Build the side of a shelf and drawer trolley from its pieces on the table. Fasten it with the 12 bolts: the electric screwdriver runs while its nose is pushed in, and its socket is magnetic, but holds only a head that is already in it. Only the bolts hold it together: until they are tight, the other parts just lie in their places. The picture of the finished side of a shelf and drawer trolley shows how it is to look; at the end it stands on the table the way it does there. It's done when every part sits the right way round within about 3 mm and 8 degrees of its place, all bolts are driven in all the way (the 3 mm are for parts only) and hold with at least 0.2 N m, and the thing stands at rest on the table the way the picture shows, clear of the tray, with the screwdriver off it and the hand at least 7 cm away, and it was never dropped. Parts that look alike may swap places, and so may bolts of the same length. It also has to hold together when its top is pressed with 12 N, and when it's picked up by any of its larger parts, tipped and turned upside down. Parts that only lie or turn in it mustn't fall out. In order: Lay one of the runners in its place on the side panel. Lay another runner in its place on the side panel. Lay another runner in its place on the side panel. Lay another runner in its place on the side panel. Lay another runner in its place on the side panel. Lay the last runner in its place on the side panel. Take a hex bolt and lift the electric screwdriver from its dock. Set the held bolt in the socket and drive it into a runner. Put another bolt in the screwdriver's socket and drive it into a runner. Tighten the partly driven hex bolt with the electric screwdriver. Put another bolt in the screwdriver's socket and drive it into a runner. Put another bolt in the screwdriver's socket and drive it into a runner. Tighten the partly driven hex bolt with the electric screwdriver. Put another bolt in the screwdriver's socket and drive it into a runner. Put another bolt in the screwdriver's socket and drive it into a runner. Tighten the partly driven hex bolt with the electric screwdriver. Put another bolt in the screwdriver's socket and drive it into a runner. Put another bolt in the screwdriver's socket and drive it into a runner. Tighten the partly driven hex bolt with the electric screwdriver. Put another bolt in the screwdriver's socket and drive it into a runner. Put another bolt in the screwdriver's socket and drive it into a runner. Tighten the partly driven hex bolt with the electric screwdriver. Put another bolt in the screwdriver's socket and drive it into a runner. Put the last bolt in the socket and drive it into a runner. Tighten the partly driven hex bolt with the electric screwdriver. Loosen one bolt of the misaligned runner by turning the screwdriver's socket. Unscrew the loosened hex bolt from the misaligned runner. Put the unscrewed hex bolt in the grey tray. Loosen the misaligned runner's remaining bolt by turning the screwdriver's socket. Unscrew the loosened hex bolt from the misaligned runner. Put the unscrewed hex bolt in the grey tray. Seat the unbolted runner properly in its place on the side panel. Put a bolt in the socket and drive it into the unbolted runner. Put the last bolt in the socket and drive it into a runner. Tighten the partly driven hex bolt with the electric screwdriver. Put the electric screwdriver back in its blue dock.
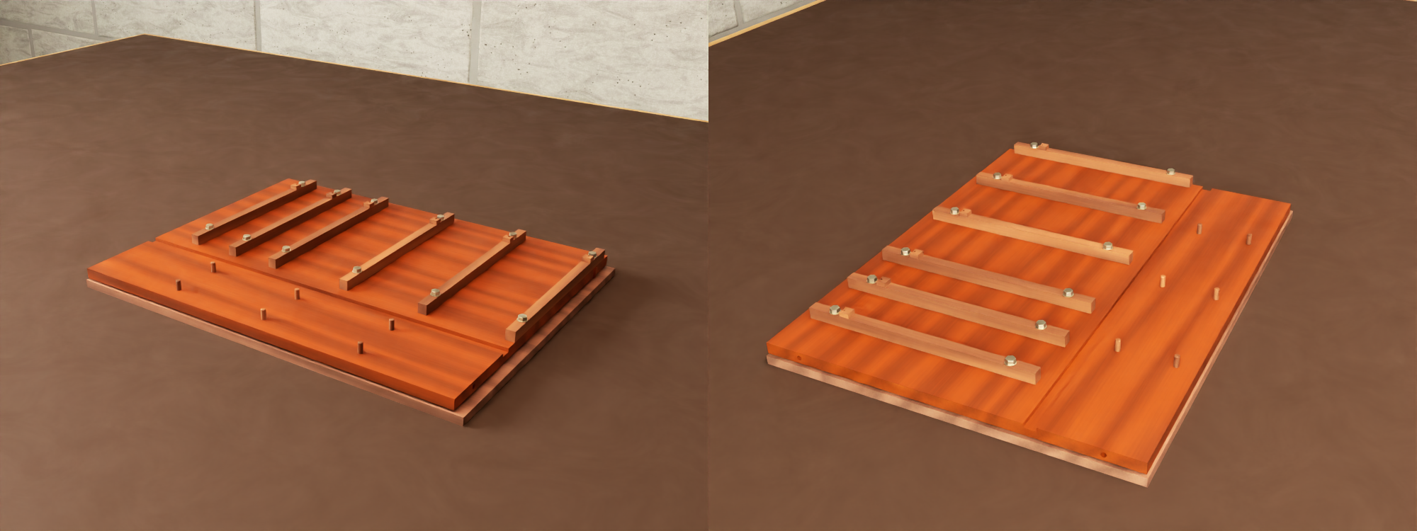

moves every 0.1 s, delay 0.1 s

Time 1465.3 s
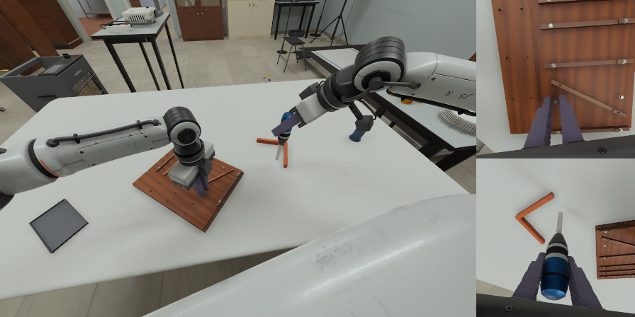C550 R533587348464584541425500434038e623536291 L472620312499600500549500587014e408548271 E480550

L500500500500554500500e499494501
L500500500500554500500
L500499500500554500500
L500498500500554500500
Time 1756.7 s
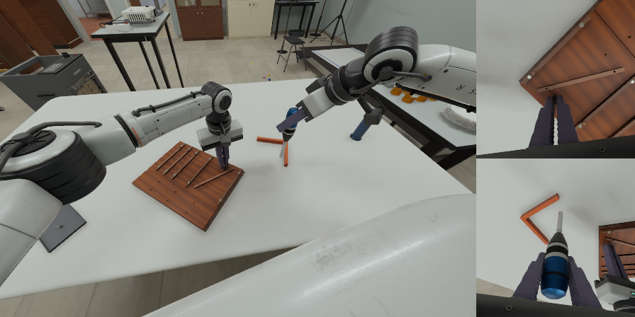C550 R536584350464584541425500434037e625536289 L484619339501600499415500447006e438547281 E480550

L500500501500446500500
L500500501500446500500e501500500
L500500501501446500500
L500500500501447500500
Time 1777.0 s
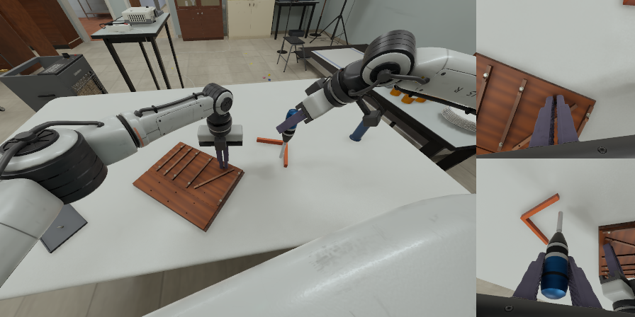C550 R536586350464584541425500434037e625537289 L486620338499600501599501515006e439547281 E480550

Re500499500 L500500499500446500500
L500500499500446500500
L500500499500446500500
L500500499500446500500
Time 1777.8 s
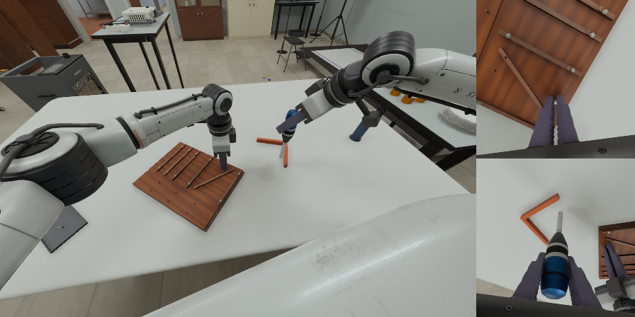C550 R536586350464584541425500434037e625537289 L486620340499600500476500597006e439547280 E480550

L501500499500446499500e498500500
L500500499500446500500
L500500499500446500500
L500500499500446499500
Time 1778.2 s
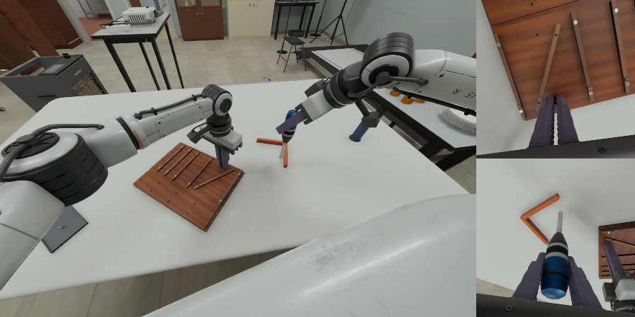C550 R536586350464584541425500434037e625537289 L485621340499600499413500548006e438548280 E480550

L500501499500446499500e499500500
Re500502500 L500501500499446500500
L500501500499446500500e501500501
Re500502500 L500501499500446500500
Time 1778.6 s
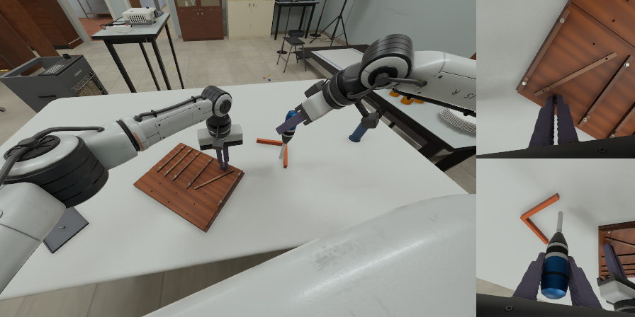C550 R536586350464584541425500434037e625537289 L484621340500600499405500468006e438549280 E480550

L500501499500447500500
L500501499500447499500
L500500499500446499500
L500500499500446500500
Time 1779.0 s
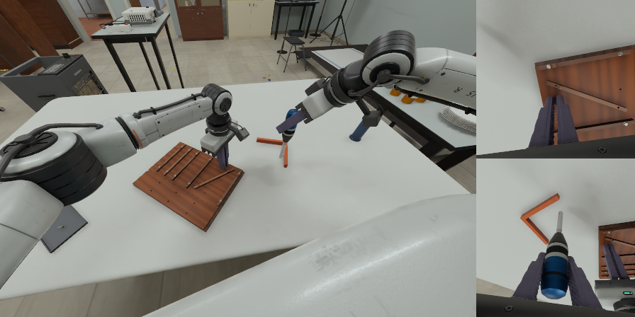C550 R536586350464584541425500434037e625537289 L484620338501600500459501409006e438548280 E480550

L500501500500446500500
L500501500500454500514e502500500
L500501500499476500508
hold
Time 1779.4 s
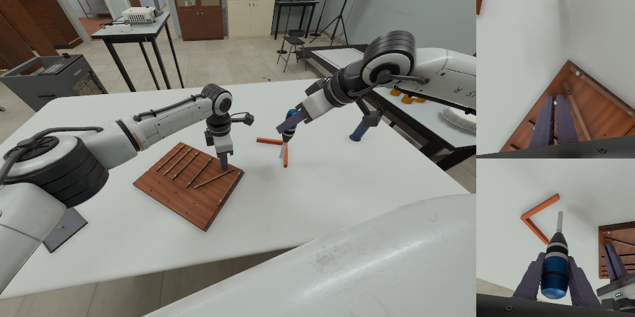C550 R536586350464584541425500434037e625537289 L485620337501600501535501407006e438549280 E480550

L500501500500499500500
hold
L499499500
hold
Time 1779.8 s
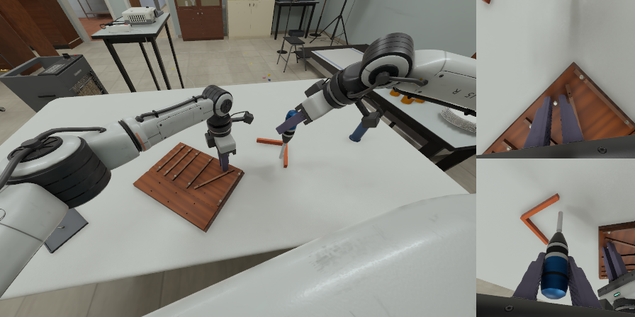C550 R536586350464584541425500434037e625537289 L485621337500600501541500409014e439549280 E480550

hold
hold
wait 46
L501498500500501500500
hold
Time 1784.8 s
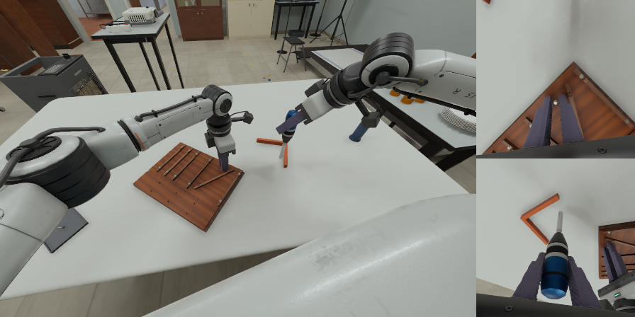C550 R536586350464584541425500434037e625537289 L485621337500600501541500409014e438549280 E480550

hold
hold
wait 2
L500499500500505500500
L500499500500525500500
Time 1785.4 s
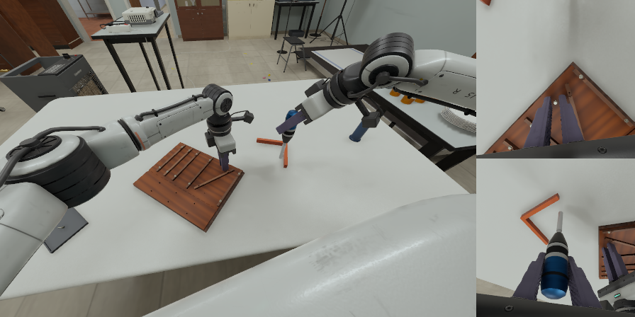C550 R536586350464584541425500434037e625537289 L485620337500600501539500408014e439549280 E480550

L500500500500545500500
L500500500500553500500
L500500500500554500500e498497501
Re500502500 L500500500500554500500
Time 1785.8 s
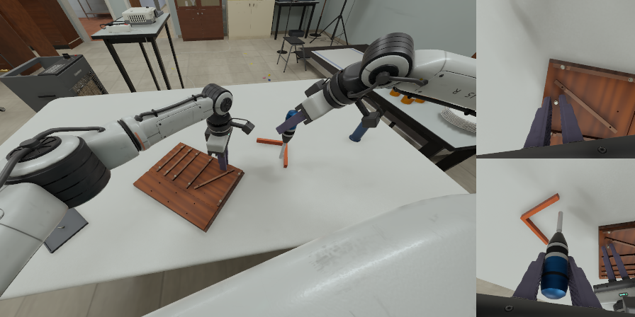C550 R536586350464584541425500434037e625536289 L484620338501600500474500404014e438549280 E480550

L500499500500554500500
L500499499500554500500
L500501499500554500500
L500500500500554500500
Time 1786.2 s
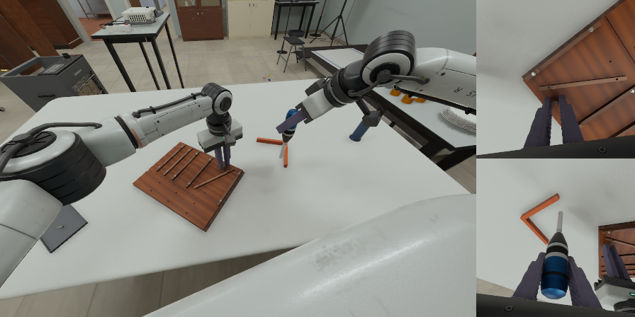C550 R536586350464584541425500434037e625536289 L484620339501600500411501455014e438547280 E480550

L500500500500553500500
L500500500500553500500e503498501
L500500500500554501500
L500500500500554501500
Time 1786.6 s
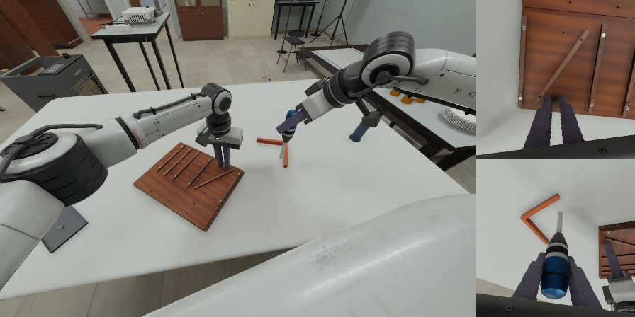C550 R536586350464584541425500434037e625537289 L485620340500600499406501534014e438548280 E480550

L500501499500554500500
L500500499500554500500e499497501
L499500500500554500500
L500499500500554500500
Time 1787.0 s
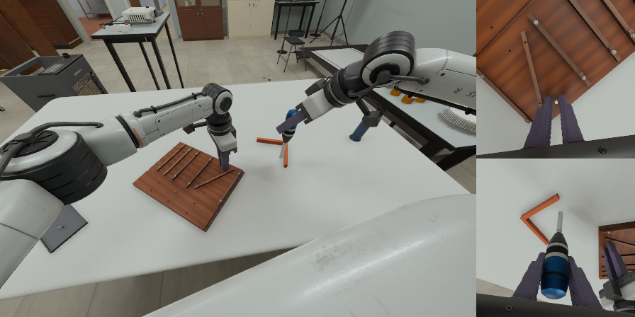C550 R536585350464584541425500434037e625536289 L486619340499600499462500593014e439546281 E480550

L500499500500554500500
L500500500500554500500e501498500
L500500500500554500500
L500500501500553500500
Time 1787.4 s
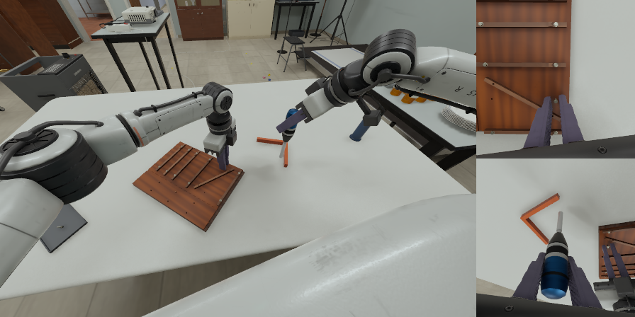C550 R536585350464584541425500434037e625537289 L487619339499600500543501590014e439547281 E480550

L500500500500553500500
L500499500500554500500e498497500
Re500500500 L500500500500554500500
L500499500500554500500
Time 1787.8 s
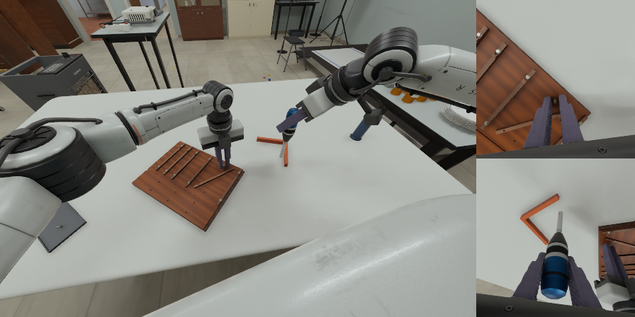C550 R536584350464584541425500434037e625536289 L487618338499600500596501529014e439545281 E480550

L500499500500549499500
L499501499500529499500
hold
L500500500
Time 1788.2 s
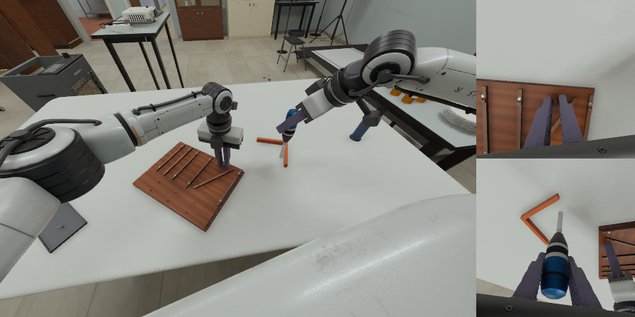C550 R536586350464584541425500434037e625536289 L486619337500600501596500473014e438546281 E480550

L501500500500500500486
hold
hold
hold
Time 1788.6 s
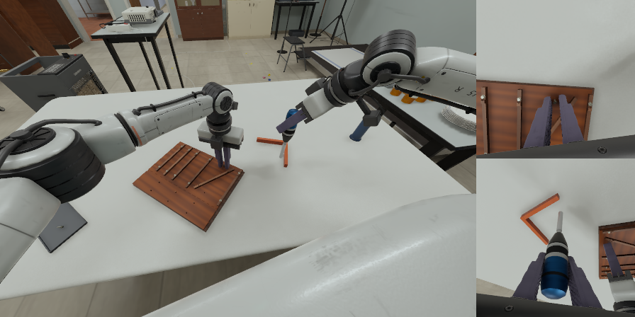C550 R536585350464584541425500434037e625536289 L486619337500600501596500473006e438546281 E480550

hold
hold
L500500500500494500500
L500500500500474500500
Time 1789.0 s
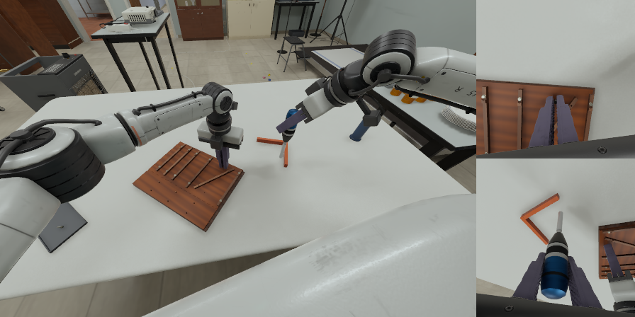C550 R536585350464584541425500434037e625536289 L486619337500600501597500474006e438546281 E480550

L500500500500455500500
L500500500500448500500e501499500
L500501500500447500500
L500500500500446500500
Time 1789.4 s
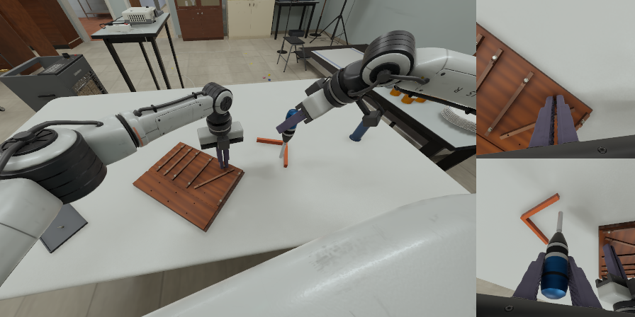C550 R536586350464584541425500434037e625537289 L487620338499600500592501540006e439547281 E480550

L501500500500446500500
L501500500500446500500e500499500
L501500500500446500500
L501500499500446500500
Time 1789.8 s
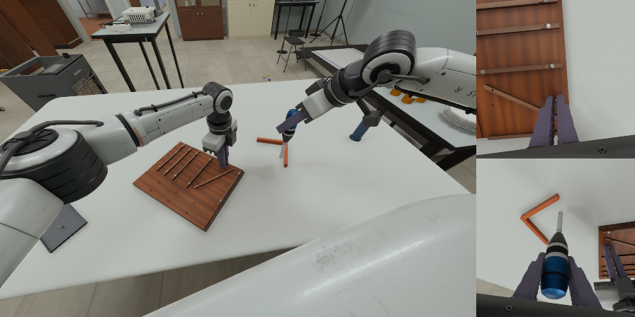C550 R536585350464584541425500434037e625536289 L487619339499600500532501595006e439546281 E480550

L501500499500446500500
L501500499500447499500e499499500
L500500499500447499500
L501500499500446499500
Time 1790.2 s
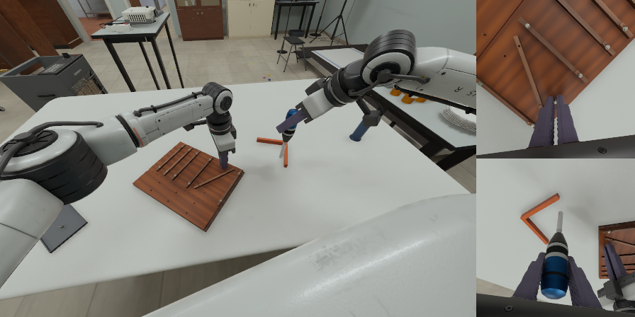C550 R536586350464584541425500434037e625537289 L486620340499600499453500588006e439547281 E480550

L501500499499446500500e500500500
Re500501500 L501500500499446500500
L501500500500446500500
L501500500501446499500
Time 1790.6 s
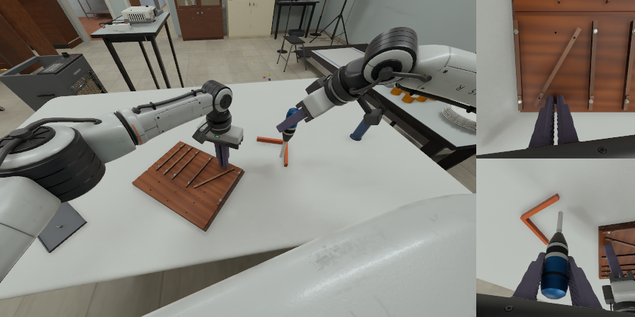C550 R536585350464583541425500434037e625537289 L485619340499600498403500524006e439546281 E480550

L501500500500446499500
L501500500500446499500
L501500500500446500500
L501500500500447499500
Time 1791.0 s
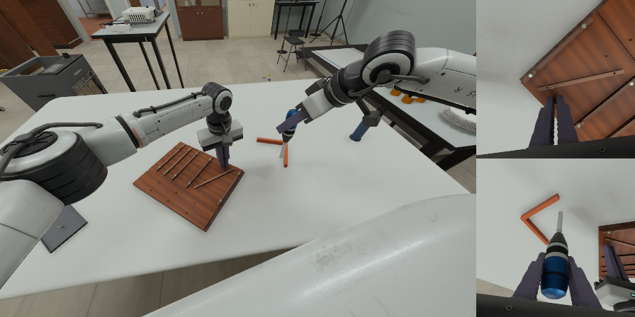C550 R536586350464584541425500434037e625536289 L484619339500600499417500444006e438547280 E480550

L501500501500447499500e499500500
L501500501501446500500
L501500501501446500500
L501500501501446499500e499500500
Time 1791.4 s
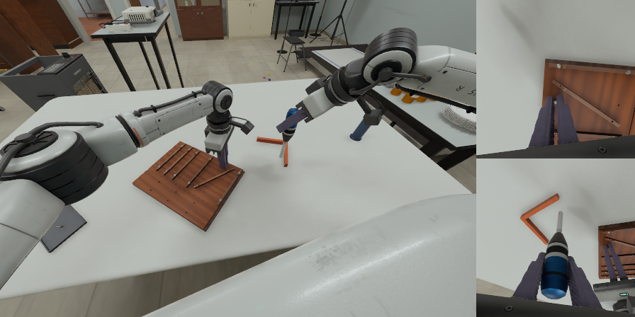C550 R536585350464584541425500434037e625536289 L484619338500600500485500401006e439547281 E480550

L501500501501451499514
L501500501501471499508
hold
hold
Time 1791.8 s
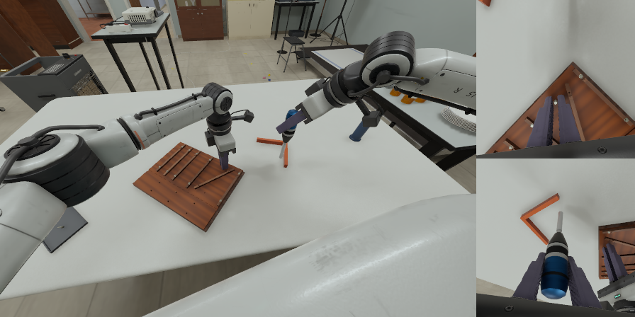C550 R536586350464584541425500434037e625536289 L485620338501600501540500408019e439548280 E480550

hold
L499500500
hold
hold
hold
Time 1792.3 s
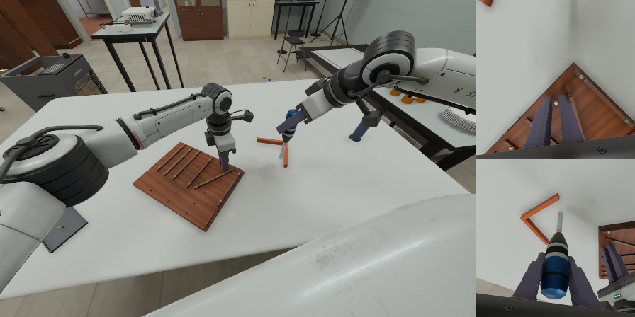C550 R536586350464584541425500434037e625536289 L485620338501600501540501408014e438549280 E480550

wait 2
L500500500500502500500
L500500500500520500500
L500500500500542500500
L500500500500552501500e501497501
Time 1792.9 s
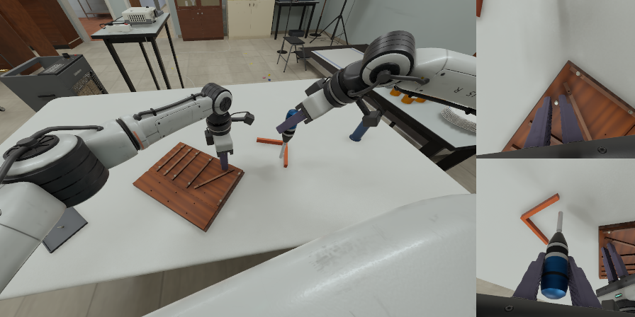C550 R536586350464584541425500434037e625536289 L485620338501600501519501402014e438549280 E480550

L500500500500554501500
L500499499500554500500
L500499499499554500500
L500500499499554500500e501497500
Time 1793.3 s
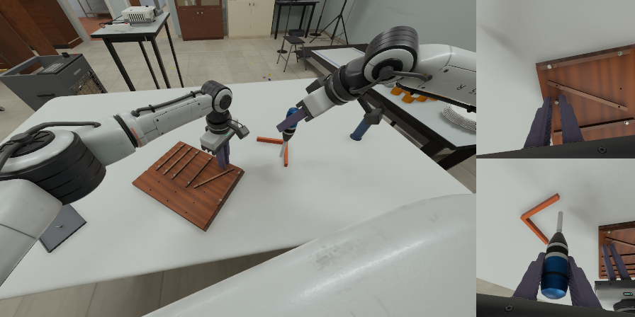C550 R536584350464584541425500434037e625536289 L484618339501600500440501420014e438547280 E480550

Re500497500 L501500499500554500500
L499500500500554500500
L499500500500554500500
L500501500500553500500
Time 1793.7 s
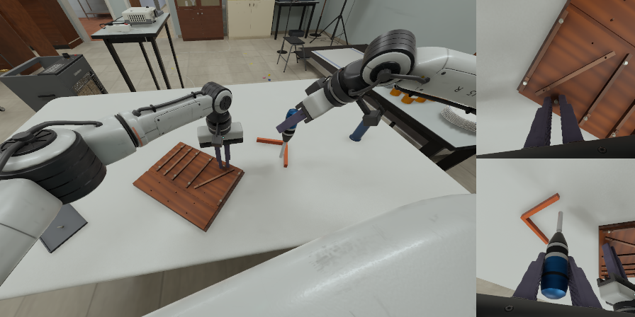C550 R536585350464584541425500434037e625536289 L485620340501600499400500490014e438547281 E480550

L500500500500553500500
L500500500500554500500
L500500500500554500500e500497500
L500500500500554500500
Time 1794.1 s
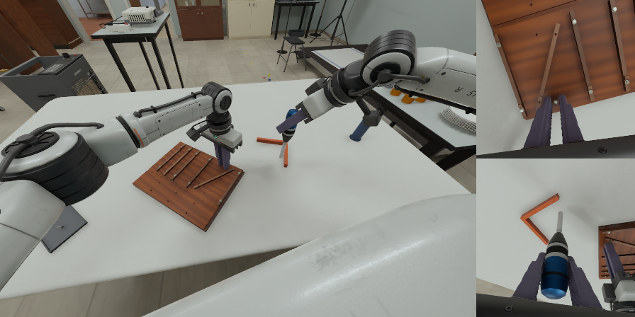C550 R536585350464584541425500434037e625536289 L486619340500600499425501566014e439547281 E480550

L500499500500554500500
L500499500500554500500
L499500500500554500500e500497500
L499500500500554500500
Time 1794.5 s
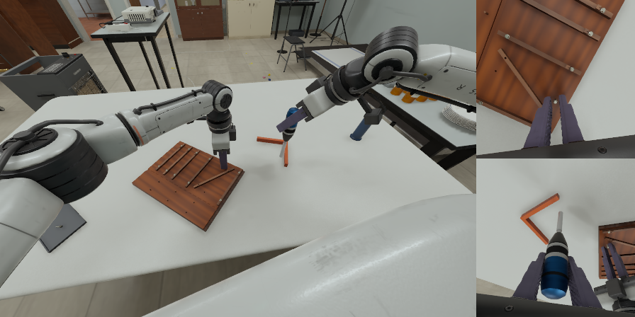C550 R536584350464584541425500434037e625536289 L487618340499600499499501600014e439546281 E480550

L500500500501554500500
L501500499500554500500
L500500500500553500500e500497500
L500500500500553500500
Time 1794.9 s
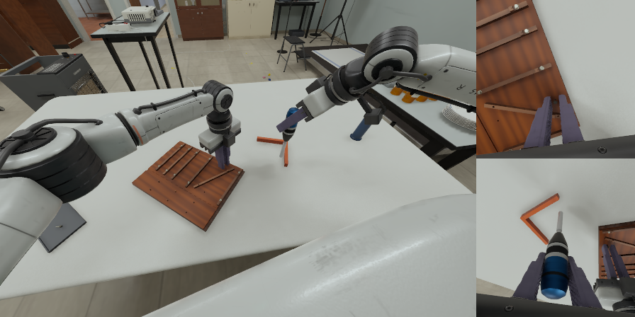C550 R536584350464584541425500434037e625536289 L487618338499600500573501568014e439546281 E480550

L500499500500554500500
L500500500500554499500
L500500500500551499500e498498500
L499500500500533500500
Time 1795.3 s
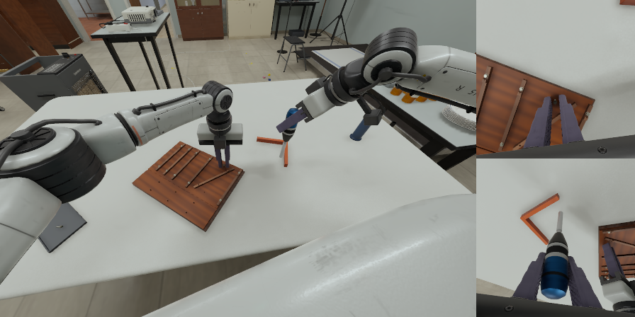C550 R536585350464584541425500434037e625536289 L486619337500600501600500493014e439546281 E480550

L500499500500512500500
L500500500500502500500
L500500500500500500486
hold
hold
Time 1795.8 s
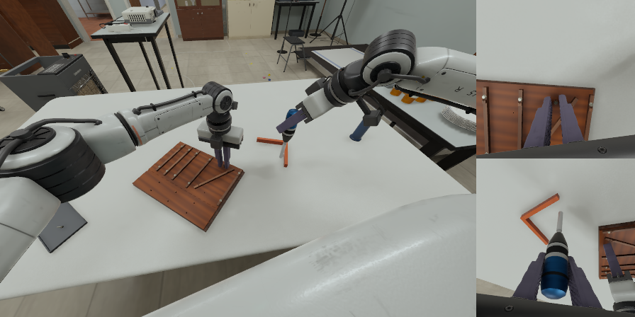C550 R536585350464584541425500434037e625536289 L486619337500600501596500473014e439546281 E480550

hold
hold
hold
L500500500500497500500
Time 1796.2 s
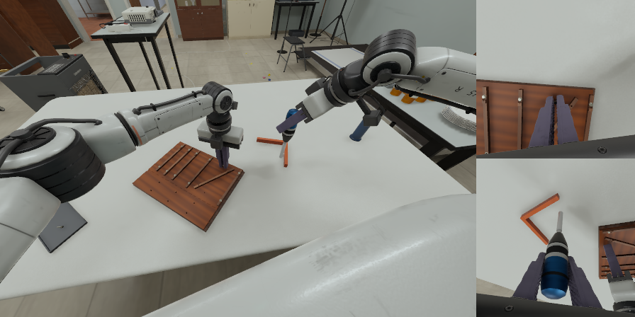C550 R536585350464584541425500434037e625536289 L486619337500600501596500473006e439546281 E480550

L500500500500479500500
L500500500500458500500
L500501500500449500500
L500501500500447500500e500499500
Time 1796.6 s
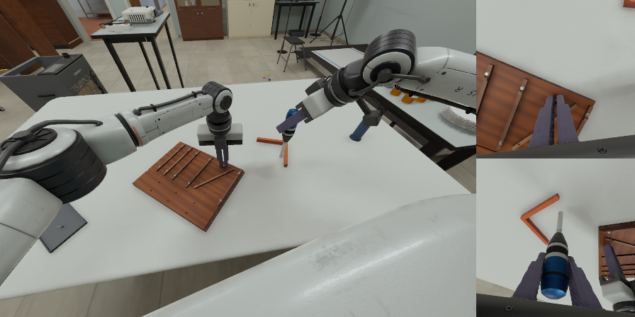C550 R536585350464584541425500434037e625536289 L486619338499600500599501516006e439546281 E480550

L500500499500446500500
L500500499500446500500
L500500500500446500500
L500500500500446500500e502499500
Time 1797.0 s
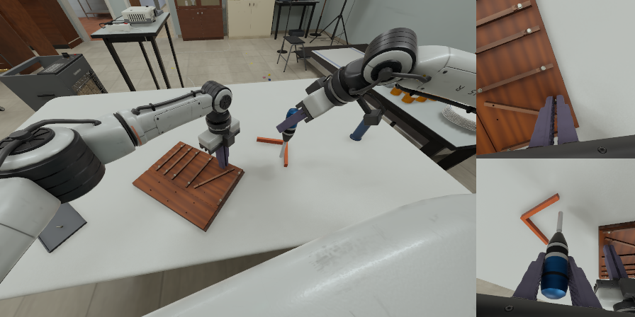C550 R536585350464584541425500434037e625536289 L487619339499600500555500584006e438546281 E480550

L501500500500446500500
L501500500500446500500
L501500500500446500500e499500501
Re500504500 L500500500500446500500
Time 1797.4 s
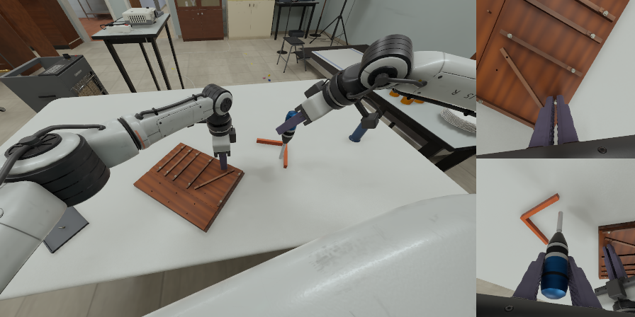C550 R536586350464584541425500434037e625536289 L486620340499600499475501597006e439548280 E480550

L500500500500446500500
L501501500500446499500
L501501500500446500500
L501501500500447500500
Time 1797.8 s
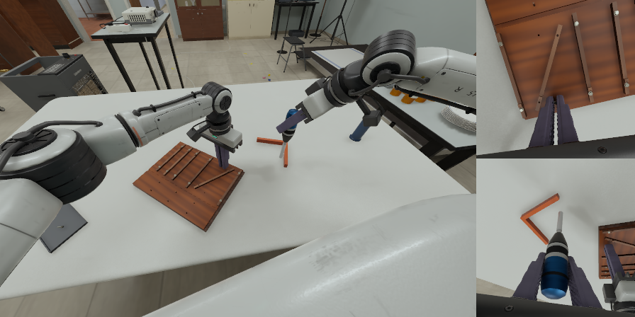C550 R536585350464584541425500434037e625536289 L485619340500600499412501547006e439547281 E480550

L501501500501447500500
L500501500501446499500e497500500
Re500500500 L501501500500446499500
L501501500500446500500
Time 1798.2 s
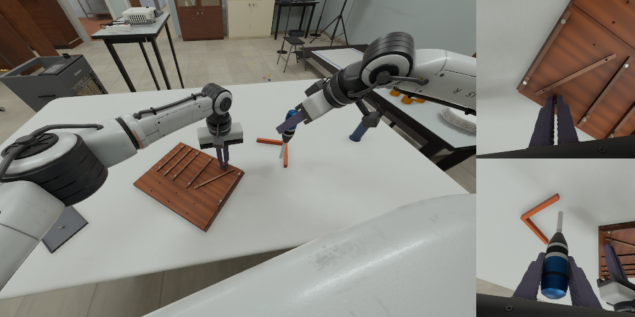C550 R536586350464584541425500434037e625537289 L484620339501600499406500467006e438548280 E480550

L501501501500446500500e500500500
L501501500500446499500
L500501500501446500500
L500501500500447500500
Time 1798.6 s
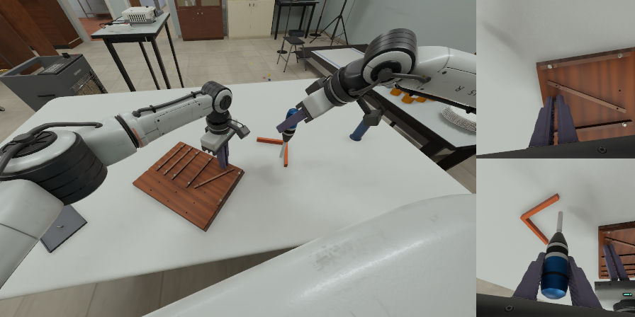C550 R536585350464584541425500434037e625536289 L484619338501600500461500408006e438547281 E480550

L500501500500447500500e500500500
L500501500500449500514
L500501500500467500508
L500501500500488500500
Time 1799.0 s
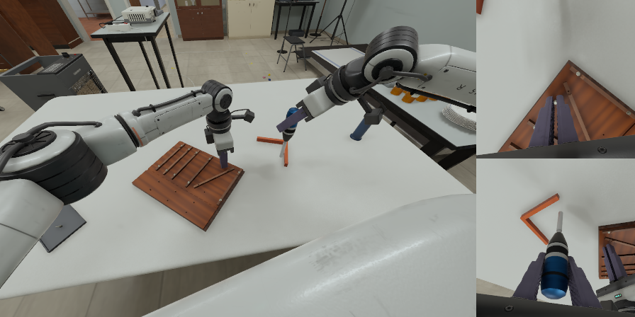C550 R536584350464584541425500434037e625536289 L485618338501600500536500407006e438547281 E480550

hold
hold
hold
hold
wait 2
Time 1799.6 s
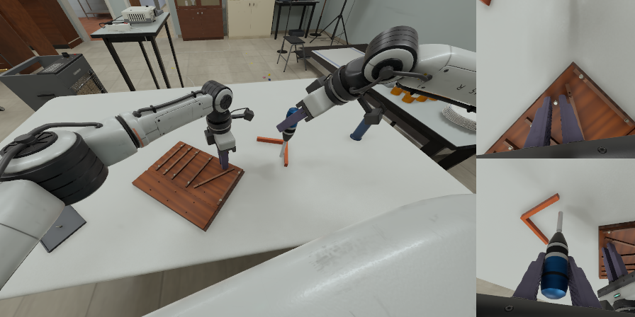C550 R536584350464584541425500434037e625536289 L485618338500600500540500408014e439547280 E480550

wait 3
L500500500500514500500
L500500500500536500500
L500500499500550500500e499497500
L500500499500554500500
